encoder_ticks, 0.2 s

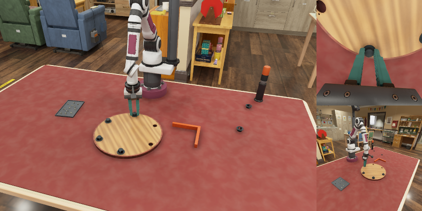R joints 1 32 130 -8 25 157, 280 -7 30, -7 -1 -100, 30 -96 -1, 21. Camera 1225 368 724, -81 -22 -54, -27 96 1
2058,2408,3532,1956,2337,3836,21

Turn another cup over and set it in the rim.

2060,2413,3531,1957,2332,3835,15
